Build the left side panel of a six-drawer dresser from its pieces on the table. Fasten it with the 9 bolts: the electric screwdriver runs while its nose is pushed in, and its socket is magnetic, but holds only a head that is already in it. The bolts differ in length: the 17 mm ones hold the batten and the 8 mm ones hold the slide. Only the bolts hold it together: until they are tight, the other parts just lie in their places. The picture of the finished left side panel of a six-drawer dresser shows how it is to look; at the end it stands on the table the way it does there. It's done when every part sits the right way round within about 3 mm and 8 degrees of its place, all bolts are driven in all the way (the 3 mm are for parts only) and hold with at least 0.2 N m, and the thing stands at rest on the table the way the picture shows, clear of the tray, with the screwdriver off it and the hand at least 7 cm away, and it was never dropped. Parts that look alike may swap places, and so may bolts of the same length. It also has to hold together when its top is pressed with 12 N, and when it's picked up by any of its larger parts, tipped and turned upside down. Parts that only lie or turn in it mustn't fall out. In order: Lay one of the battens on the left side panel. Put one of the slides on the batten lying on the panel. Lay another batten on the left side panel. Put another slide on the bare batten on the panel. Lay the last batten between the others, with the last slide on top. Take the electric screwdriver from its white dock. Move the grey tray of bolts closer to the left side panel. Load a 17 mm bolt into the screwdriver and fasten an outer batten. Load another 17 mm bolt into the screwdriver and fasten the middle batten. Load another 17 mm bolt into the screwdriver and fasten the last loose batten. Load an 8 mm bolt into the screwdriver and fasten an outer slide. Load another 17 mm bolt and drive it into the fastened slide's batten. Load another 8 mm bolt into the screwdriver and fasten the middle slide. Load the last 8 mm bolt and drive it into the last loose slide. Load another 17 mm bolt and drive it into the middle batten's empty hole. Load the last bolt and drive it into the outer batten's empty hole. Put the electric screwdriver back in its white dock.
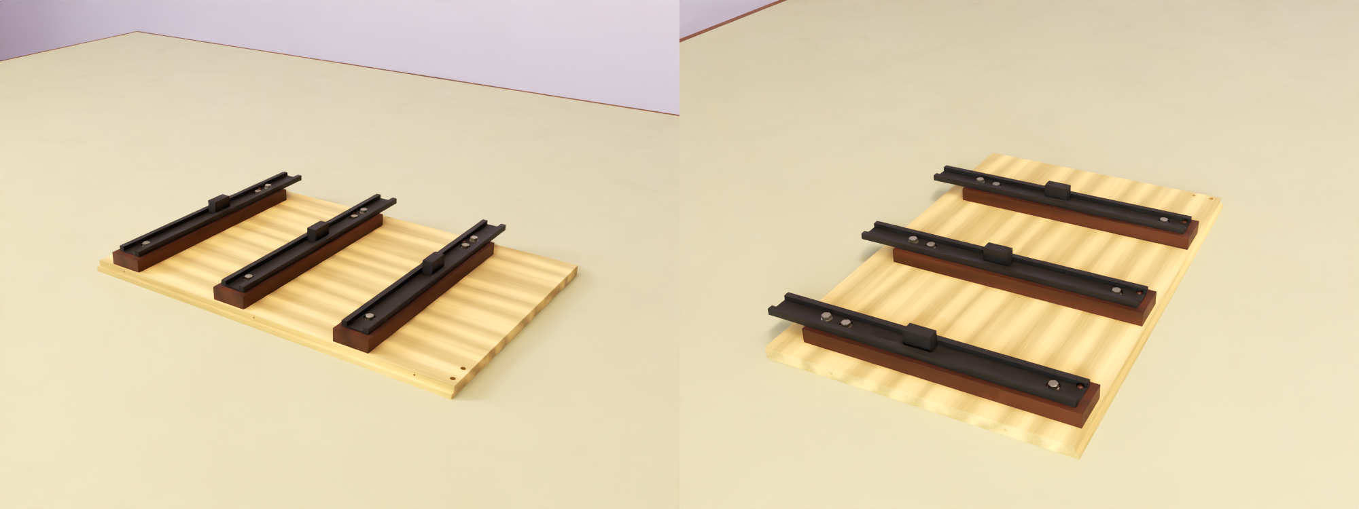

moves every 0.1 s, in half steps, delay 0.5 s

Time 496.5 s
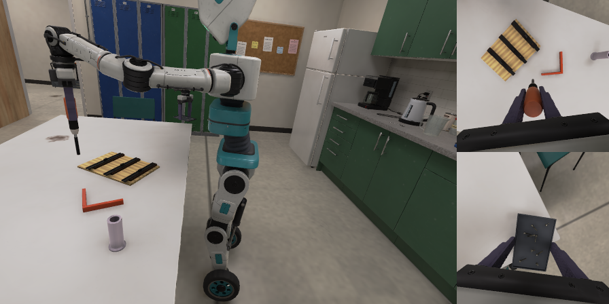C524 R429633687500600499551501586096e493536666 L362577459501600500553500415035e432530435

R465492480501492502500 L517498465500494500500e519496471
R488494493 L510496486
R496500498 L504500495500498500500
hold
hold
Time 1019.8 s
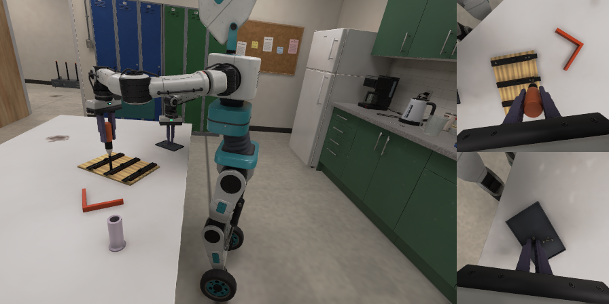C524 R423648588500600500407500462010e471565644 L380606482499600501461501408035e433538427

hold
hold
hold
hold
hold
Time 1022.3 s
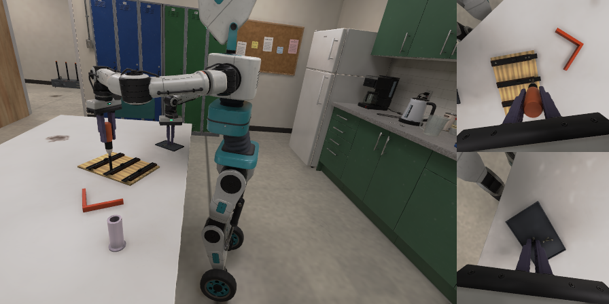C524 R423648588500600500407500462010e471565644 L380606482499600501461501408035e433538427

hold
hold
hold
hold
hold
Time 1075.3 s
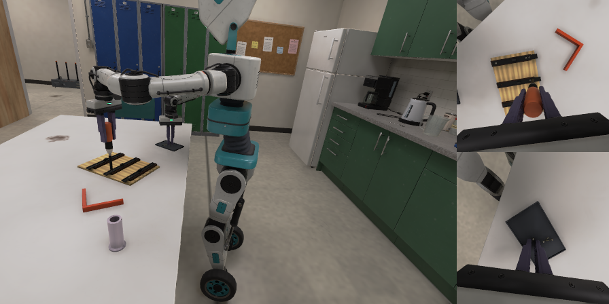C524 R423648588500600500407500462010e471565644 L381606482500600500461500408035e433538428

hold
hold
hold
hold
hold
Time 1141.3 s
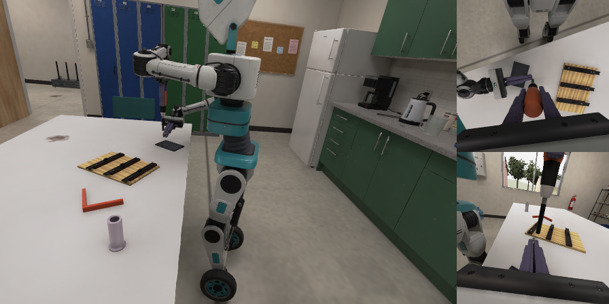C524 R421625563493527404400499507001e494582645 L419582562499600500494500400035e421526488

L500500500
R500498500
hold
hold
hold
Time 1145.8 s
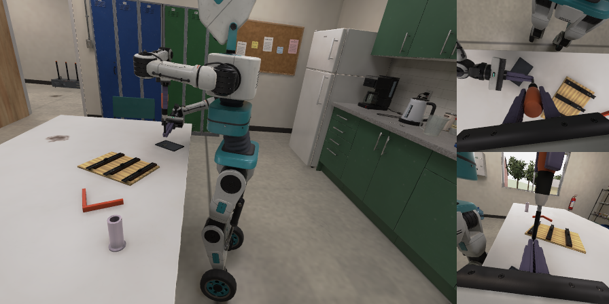C524 R421625563494527404400499506001e494581645 L420585563500600499531499405035e421527489

hold
hold
hold
hold
hold
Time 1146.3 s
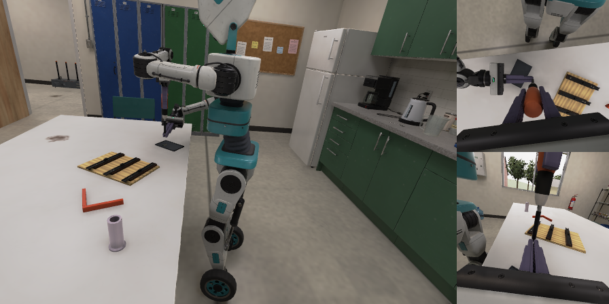C524 R421625563493527404400499507001e494581645 L420586563499600499515499401035e421527489

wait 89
R500500500499500498514
R500500500499500498512
hold
hold
R499500503 L502498499
R501498509 L501498494
R501496519501500497500 L497498488
R502494525502500489500 L491498479
R503496527506502472500 L483500471
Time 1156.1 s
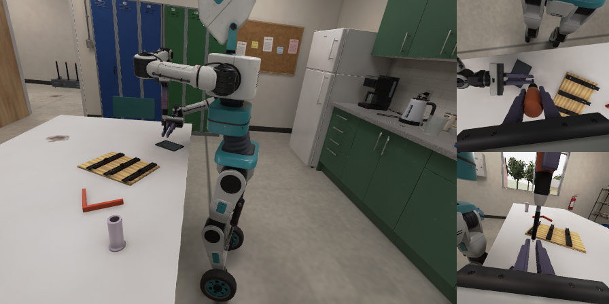C524 R421625563494527404400500507013e493582645 L420586563500600499515499401035e421527489

R503500519511502452500 L473500463
R505504511516504437500 L463502455e495498456
R503508505521508431500e461470507 L455504451
R503508505526512430500 L450506449
R501506509527516432500 L450508449
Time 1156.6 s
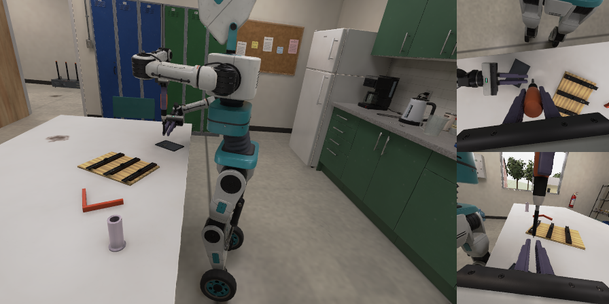C524 R421624567495528404400506507013e493580646 L419586559499600500515500401035e420528486

R503510508531518434500 L451512448
R501510509533522437500 L452510450
R500510507535526441500 L454510449
R502512506536528442500 L453510452
R500510507538532446500 L453510452
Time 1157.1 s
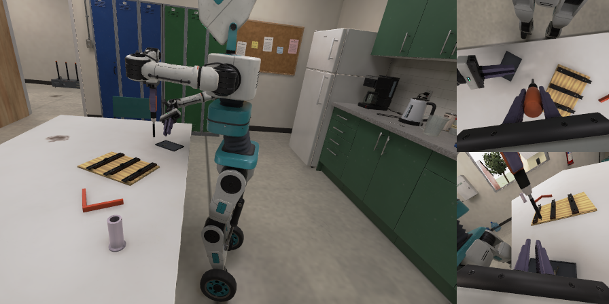C524 R421625570510544411422559521013e485573648 L408588546500600500515500401035e419528474

R499510510540536452500 L452510450
R498510511541538456500 L450508449
R497512509542542458500 L450504449
R497512509543546460503 L449502448
R497510509542548465500 L449504448e506494477
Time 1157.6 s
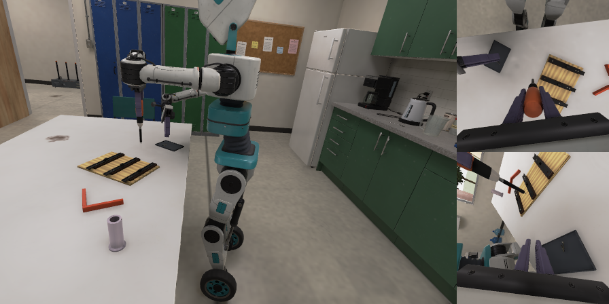C524 R421628572521562425473578557013e476565648 L395591533500600500515500401035e419531463

R495510511542550470500 L449506448
R495512511543554474500 L450504449
R495512511542556480496 L450506447
R497510509539558483500 L449510448
R497512509539560486500 L450510449
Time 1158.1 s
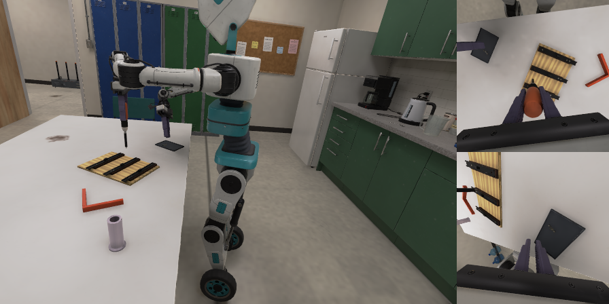C524 R420632575523579444529549582013e469558647 L381593518500600500515500401035e420532455

R495512511537562490500 L454508449
R493512512536564496500 L457506449
R493512512533566500500 L458508456
R494514509531566503500 L466512467
R494516509529564507500 L477516477
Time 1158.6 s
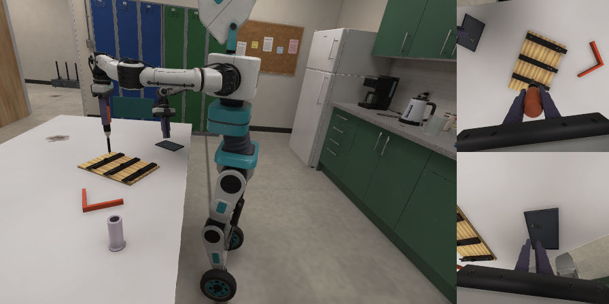C524 R419635577518593467575509565012e464552645 L367596504500600500515500401035e421532452

R494518509523556509500 L487518487
R496524508514542507500e488504486 L494520494
R497528507509526503500 L498518501
R498522504 L498512501e500500500
R501514502e501506497 L498504501
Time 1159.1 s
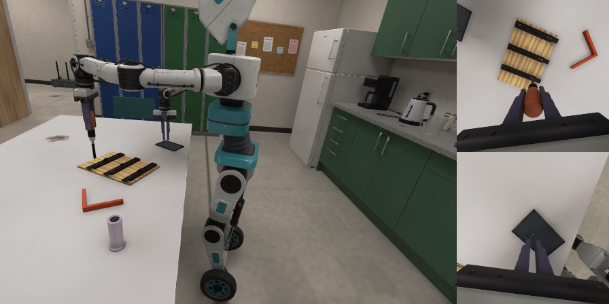C524 R417639580505599490599496510012e460549642 L357599492500600500515500401035e421534453

R501504502 L500498500e500498500
R500500500
hold
hold
hold
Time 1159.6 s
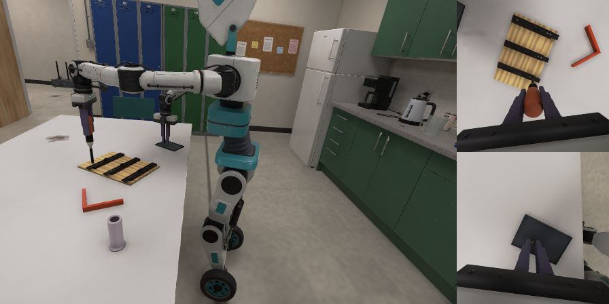C524 R416645582499600500599501483012e458551639 L355605491499600500515500401035e421536454

hold
hold
hold
hold
hold
hold
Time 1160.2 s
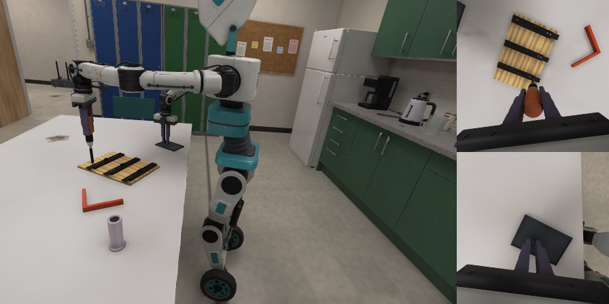C524 R416645582499600500599501483012e458551639 L355604491499600500515500401035e421536454

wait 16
R500504500 L500502500
hold
hold
L501498502
hold
hold
hold
hold
hold
hold
hold
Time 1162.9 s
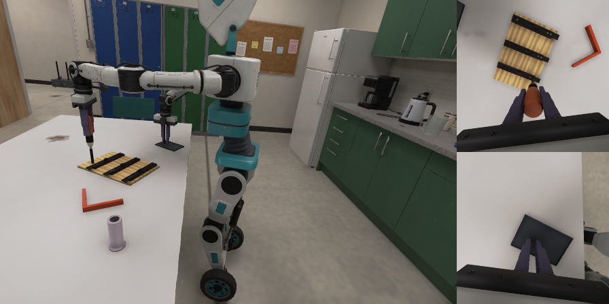C524 R416645582499600500599501483012e458551639 L355605492499600500515500401035e421536454

hold
hold
hold
hold
hold
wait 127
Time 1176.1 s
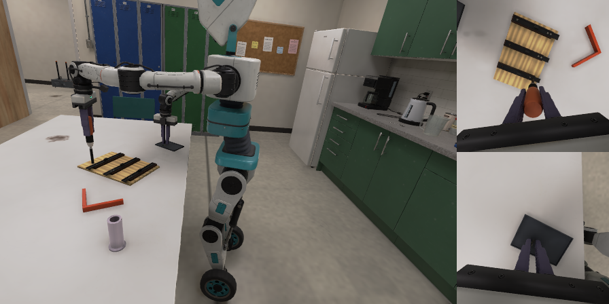C524 R416646582499600500599501483012e458551639 L355605492499600500515500401035e421536454

R501502504
R504504517
R507508524
R506510516
R502512503
R500510500
R500508500
R501506502
R501506502500500500487
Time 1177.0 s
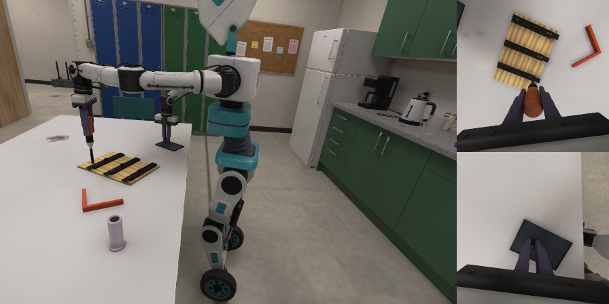C524 R417647585499600500599501483012e460552641 L355605492499600500515500401035e421536454

hold
hold
L500498500
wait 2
R501504502
R501500502
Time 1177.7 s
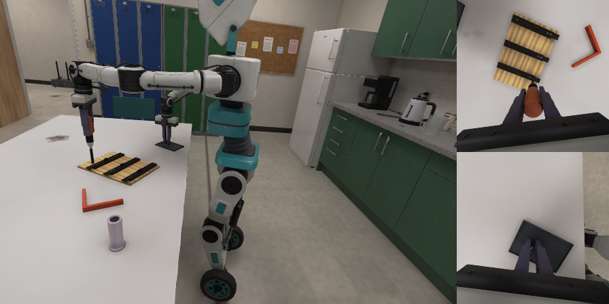C524 R417648586499600500599501483012e460552641 L355605492499600500515500401035e421536454

R501494502500496500500
R504490499500480500500
R507490500500462500500
R510496501500448500500
R513500501500444500500
R511504502500452500500
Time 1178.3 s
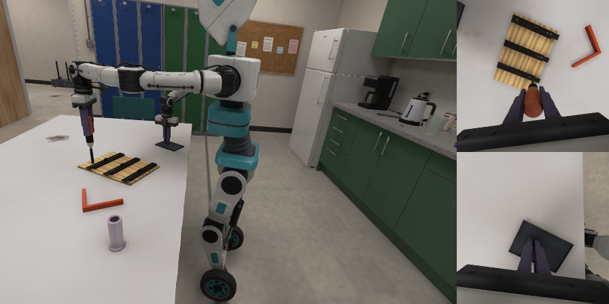C524 R417648586499600500599501483006e460552641 L355605491499600500515500401035e421536454

R508506502500466500500
R504510502500484500500
R501510502500496500514e497498499
R500506500500500500506
hold
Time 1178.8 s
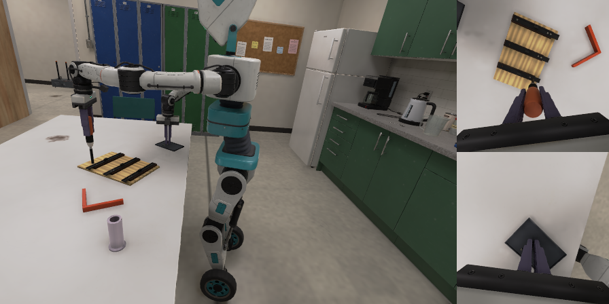C524 R419647586499600500598501520006e461551642 L355605491499600500515500401035e421536454

hold
hold
hold
R500502500
R500498500
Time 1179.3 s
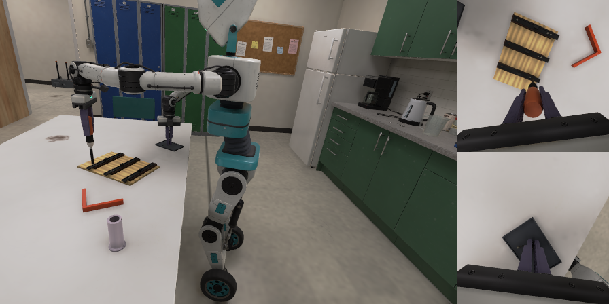C524 R420648586499600500594501535006e460550642 L355605491499600500515500401035e421536454

R501490494500504500500
R502480482500516500500
R504478473500524500503
R506490472500522500500
R504500478500516500500
R505502489500510500500
R502500496500504500497
